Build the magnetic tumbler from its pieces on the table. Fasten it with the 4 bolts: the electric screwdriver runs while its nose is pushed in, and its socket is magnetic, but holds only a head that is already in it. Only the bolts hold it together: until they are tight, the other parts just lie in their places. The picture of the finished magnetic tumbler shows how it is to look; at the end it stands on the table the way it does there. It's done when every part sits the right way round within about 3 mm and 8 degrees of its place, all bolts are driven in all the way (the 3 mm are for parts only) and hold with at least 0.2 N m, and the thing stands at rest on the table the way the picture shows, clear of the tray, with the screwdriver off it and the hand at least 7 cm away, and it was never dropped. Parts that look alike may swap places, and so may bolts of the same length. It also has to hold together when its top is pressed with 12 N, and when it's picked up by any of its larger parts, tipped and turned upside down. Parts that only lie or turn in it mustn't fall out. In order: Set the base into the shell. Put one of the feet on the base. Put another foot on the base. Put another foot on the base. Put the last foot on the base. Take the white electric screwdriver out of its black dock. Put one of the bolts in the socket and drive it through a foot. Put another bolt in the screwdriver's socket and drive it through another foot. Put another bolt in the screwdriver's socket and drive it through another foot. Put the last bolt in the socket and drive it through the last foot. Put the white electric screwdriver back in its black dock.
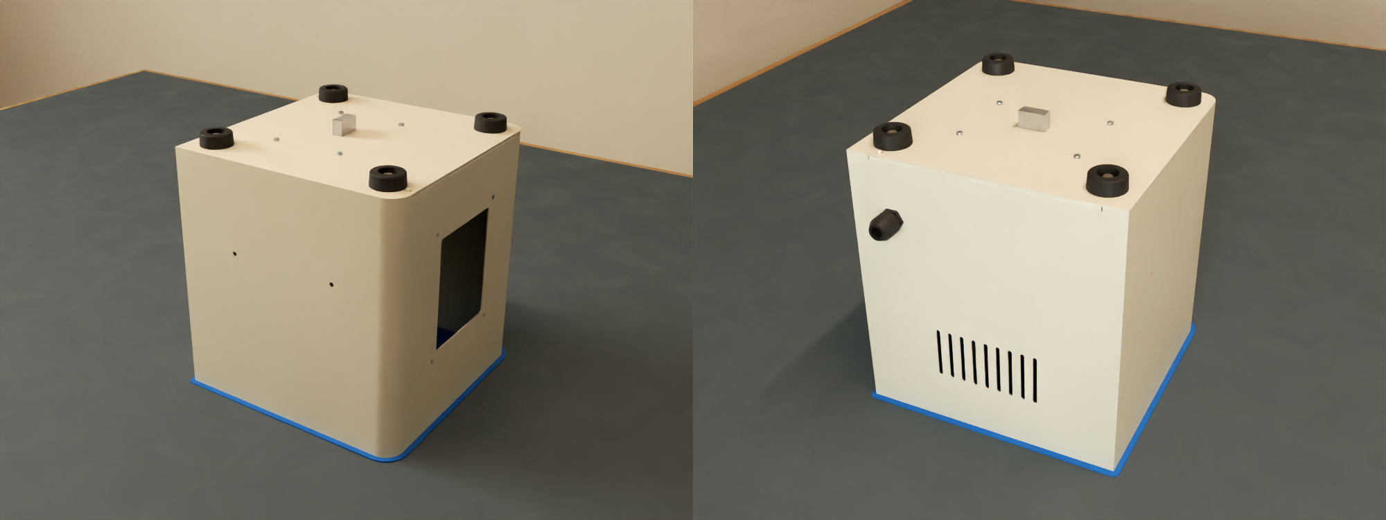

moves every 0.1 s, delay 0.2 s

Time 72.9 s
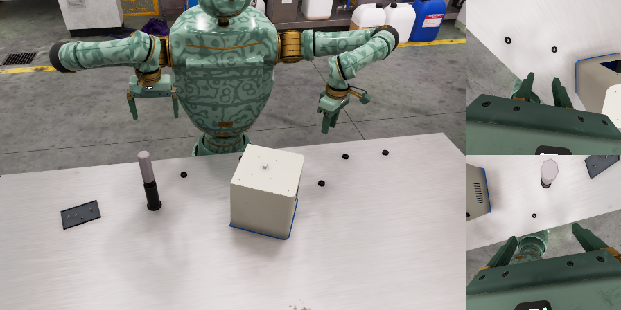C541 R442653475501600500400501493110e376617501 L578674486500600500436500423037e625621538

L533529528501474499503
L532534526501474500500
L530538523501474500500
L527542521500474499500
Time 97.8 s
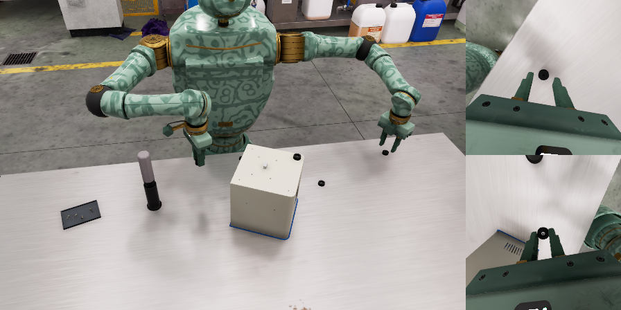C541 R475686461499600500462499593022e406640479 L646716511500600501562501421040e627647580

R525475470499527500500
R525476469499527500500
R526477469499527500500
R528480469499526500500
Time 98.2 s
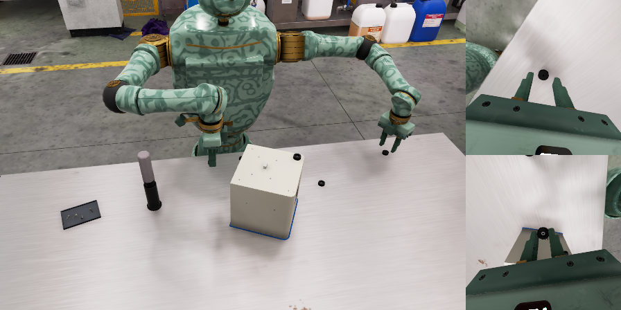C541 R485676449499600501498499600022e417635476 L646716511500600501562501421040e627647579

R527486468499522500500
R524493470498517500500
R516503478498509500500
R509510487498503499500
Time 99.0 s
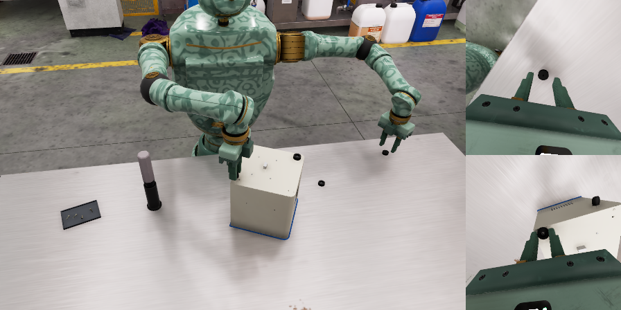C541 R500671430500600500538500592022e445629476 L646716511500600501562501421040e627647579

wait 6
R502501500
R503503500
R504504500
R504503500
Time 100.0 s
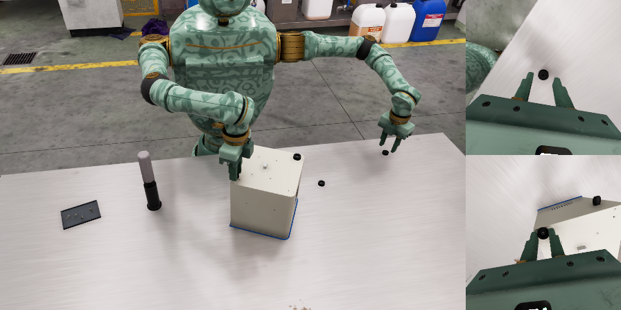C541 R500672430500600500538500592022e445629476 L646716511500600501562501421040e627647579

R504503500
R504503500
R502503500
R500499501
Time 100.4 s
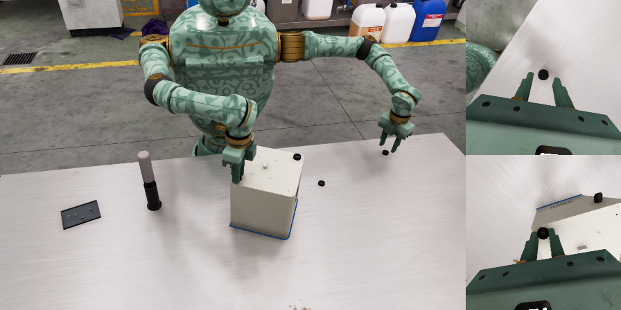C541 R502674430500600500538500592022e447630476 L646716511500600501562501421040e627647579

hold
hold
hold
hold
hold
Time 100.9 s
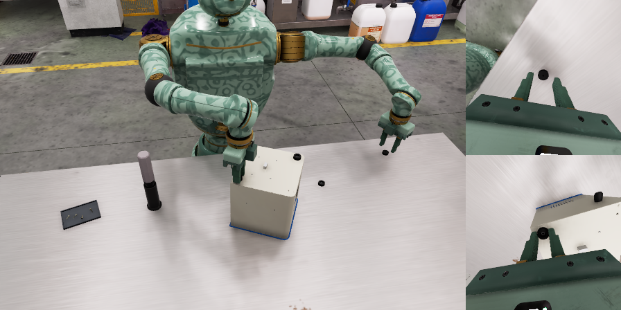C541 R502674430500600500538500592022e448630476 L646716511500600501562501421040e627647579

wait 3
R500500500
R501499499
R502498498
R501500499
R500503500
R500503500
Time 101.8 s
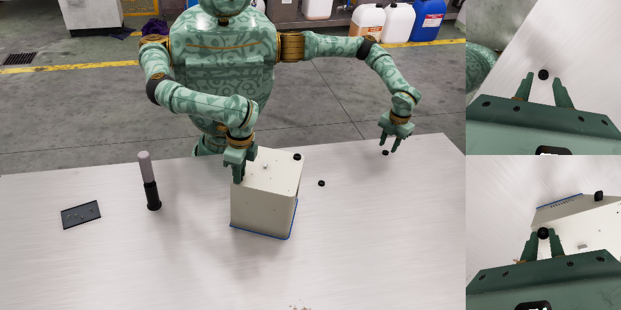C541 R503673429500600500538500592022e449630477 L646716511500600501562501421040e627647579

R500499500
hold
hold
R499500501
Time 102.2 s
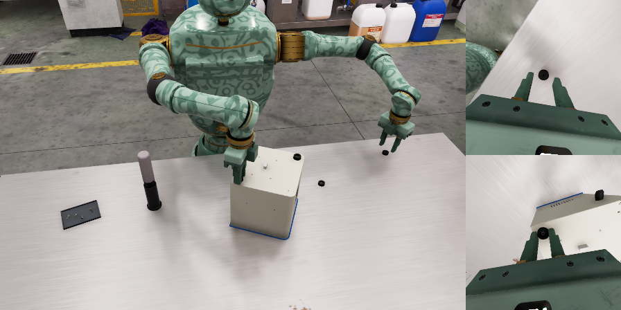C541 R503674429500600500538500592022e449630477 L646716511500600501562501421040e627647579

hold
hold
hold
hold
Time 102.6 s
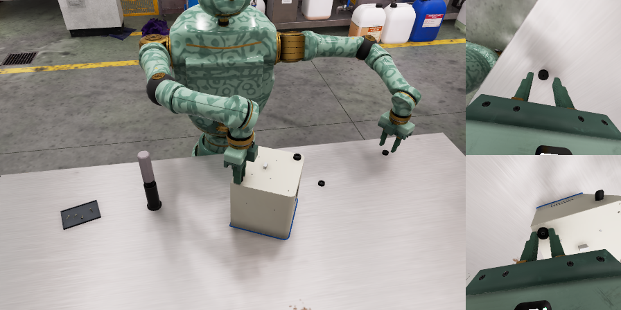C541 R503674429500600500538500592022e449630477 L646716511500600501562501421040e627647579

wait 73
R500500500500500500514 L500503500
L500511499
L499515499
L499512499e502496495
L499507500
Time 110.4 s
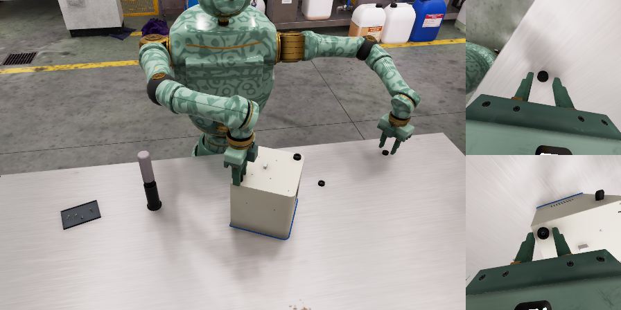C541 R503674429500600500538500592036e449630477 L646719510499600501562501421040e628647579

hold
hold
L500500501500500500479
L500500500
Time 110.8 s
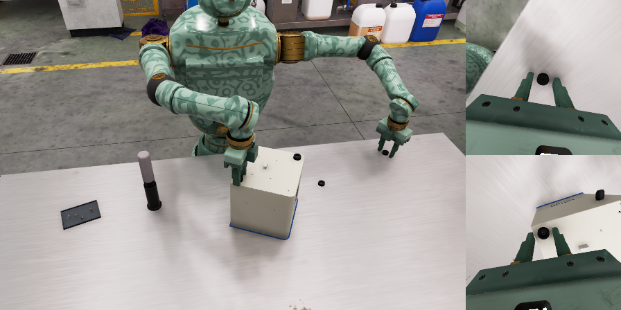C541 R503674429500600500538500592036e449630477 L645722510500600501562501421040e628646577

hold
L500499500500500500494
hold
L500499501500500500493
L500500501500500500504
hold
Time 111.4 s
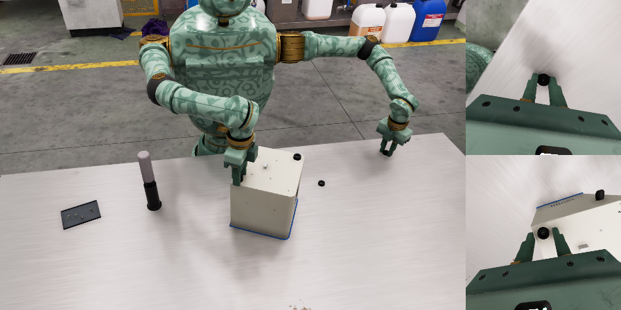C541 R503674429500600500538500592036e449630477 L646722510500600501562501421023e628645577

hold
L499499500
hold
hold
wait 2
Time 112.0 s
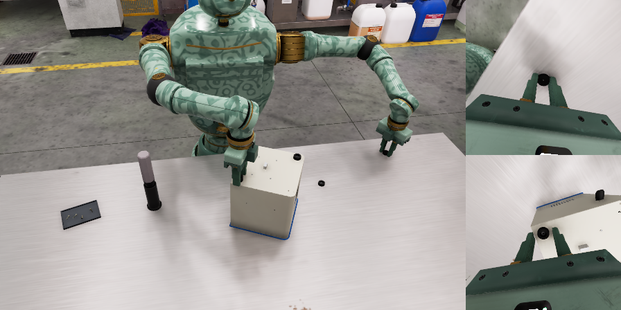C541 R503674429500600500538500592036e449630477 L645722510500600501562501421023e628645577

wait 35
R500498501 L500498500
R499488502500500499500 L496488499500501500500
R499478504499499497500 L491477497500502501500
R498476508497498489500 L480470493501509506500
R498478510495497480500 L469469488502517510500
R497482510493497476500 L462471484502522513500
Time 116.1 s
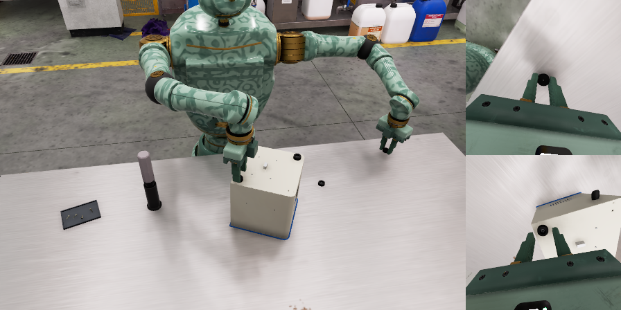C541 R503669430501600499538500593036e447628477 L644717509499600501560501420023e628645578

R499485510492497475500 L460475482501523515500
R501487510492497474500 L460477482499523516500
R500487510492497474500e466544507 L460478481498523516500
R498487510492497475500 L459478480497523516500
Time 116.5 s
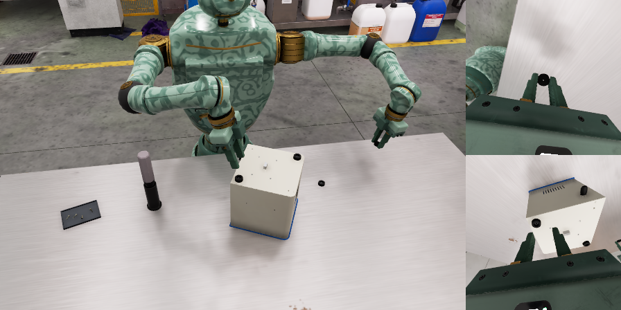C541 R502661434533594490533499594036e427637474 L629705503483598506534511407023e629642572

R498487510491497475500 L458477479496522516500
R498487511491497475500 L458478481495522517500
R498487511491497475500 L458478482494521517500
R498486512491498475500 L459478482492520517500
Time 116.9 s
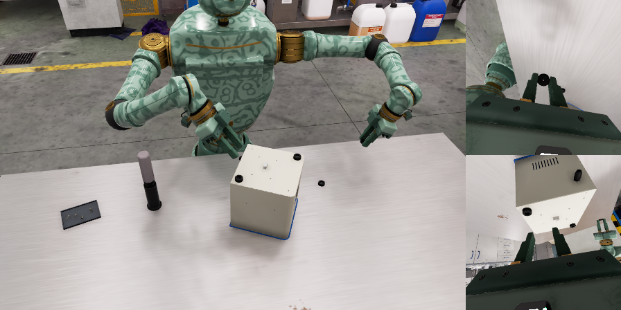C541 R502655439565573481528500596036e413655479 L611695495463592511498511401023e630638561

R497485512490498475500e495547525 L460478481491519518500e497490475
R497485513490498475500 L458478480490519518500
R497485513490499475500 L457477479489518518500
R497482517490499476500 L457478480489517518500
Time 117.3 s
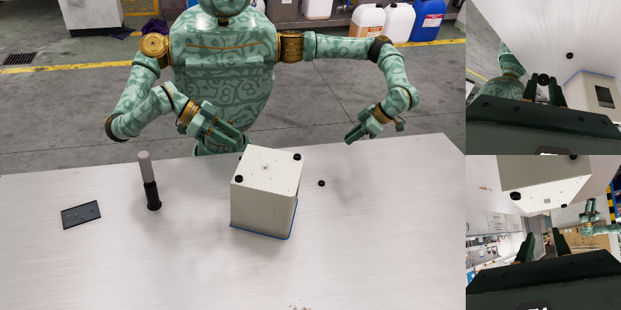C541 R501649444587542475526505597036e408674488 L593686487445582517466496406023e629635550

R497480520491500478500 L458478481487516519500
R501483518494500486500 L459478482486515519500
R506488513498500494500 L460478482486515519500
R506494507 L460479482485514519500
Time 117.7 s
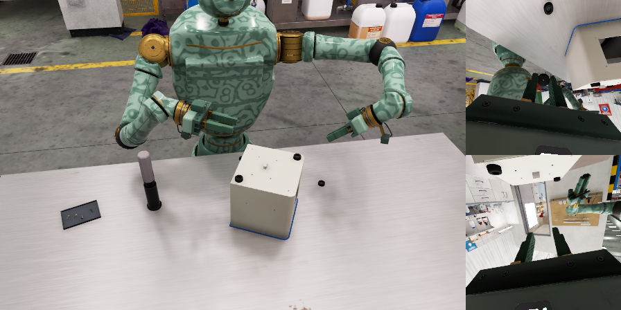C541 R500641451596504472528510596036e411692501 L573675478428566521446466423023e626632535

L460480482484512520500
L459479482484510520500e488503476
Re503502502 L458478481483510520500
L458478481483509520500
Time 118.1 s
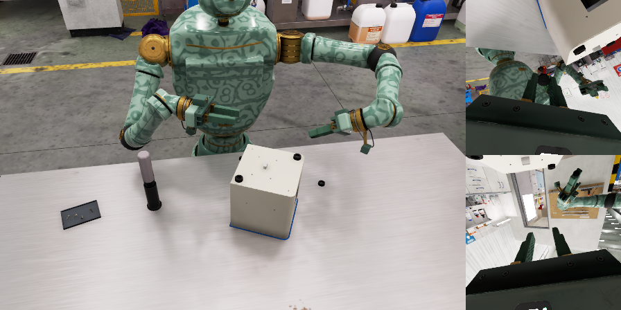C541 R502639454596501472528510595036e412692501 L557667471417551525445439443023e622633527

L458479481483507520500
L457477482482506520500e483508476
L457476484481505520500
L459477484481503520500
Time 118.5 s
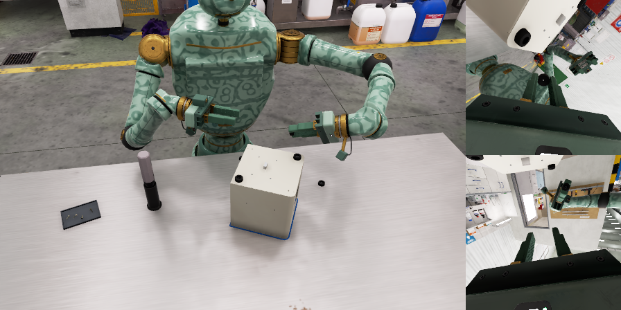C541 R502639454596501472528510595036e413693501 L537656462408528528464411472023e613636512

L460477484482502521500
L462478487484501518500
L464479489487500514500
L470482493492499509500
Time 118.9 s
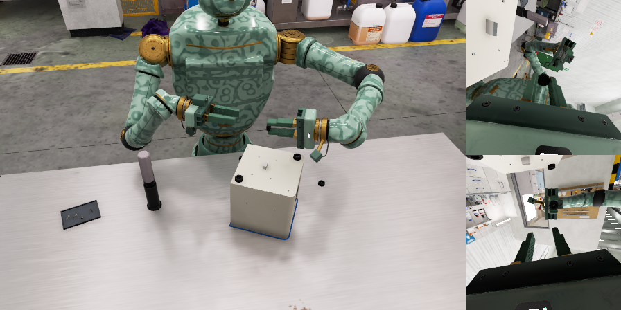C541 R502639454596501472528510595036e413693501 L521648456405510528488401496023e606641505

L477486497496499504500e489497491
L487491500
hold
hold
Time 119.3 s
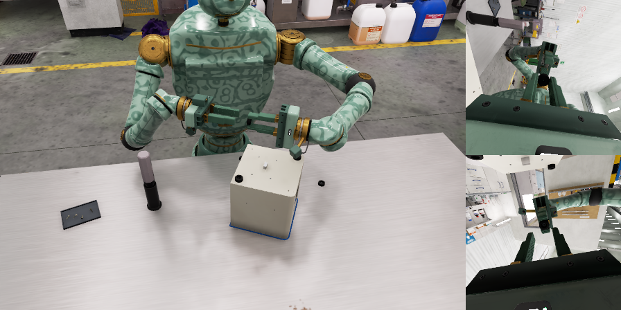C541 R501639454596501472528510596036e413693501 L508640453404500528503400509023e599643499

hold
hold
R500499501
hold
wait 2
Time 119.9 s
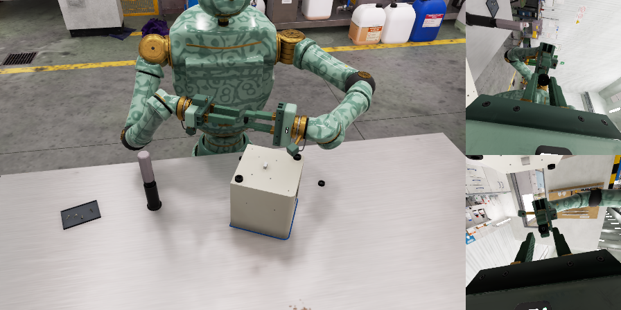C541 R502639454596501472528510596036e413693501 L507639453404500528503401510023e599642499

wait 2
R502499500
R509499498
R515499496
R514499497
R510499498
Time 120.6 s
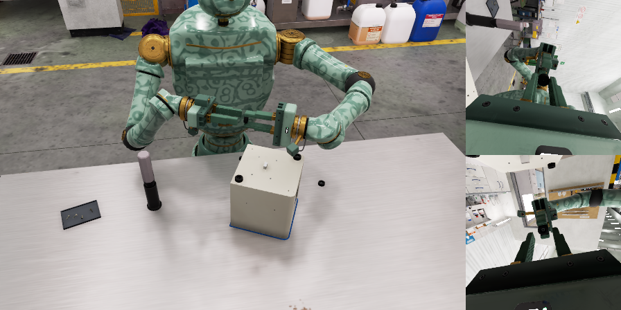C541 R504639453596501472528510596036e414693500 L507639453404500528503401510023e599642499

hold
hold
R500500501500500500482
hold
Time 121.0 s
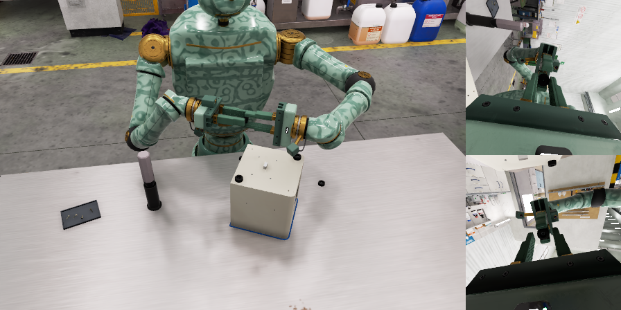C541 R508639452596501472528510596036e418692498 L507639453404500528503401510023e599642499

hold
hold
R500500501500500500493
R500500501500500500504
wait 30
L499499500500500500514
hold
hold
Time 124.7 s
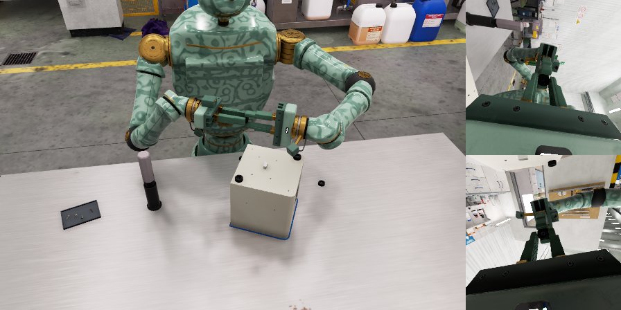C541 R508639452596501472528510596022e418692499 L507639453404500528502400510023e599642499

hold
R498502503500500501500 L506500500
R494510507500500505500 L519499497
R495516510500499512500 L532500497500500495500
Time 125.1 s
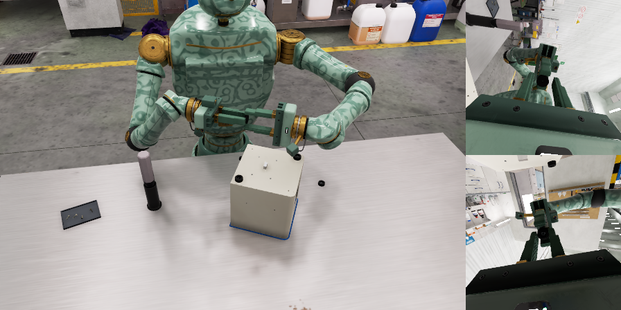C541 R508639452596501472528510596022e418692499 L507639453404500528502400510037e599642498

R501518510501499520500 L543503501501500487500
R504518508502499526500 L550507507501499480500
R504517506503498529500 L552511513501499476500
R502516504503498529500 L551515517501499474500
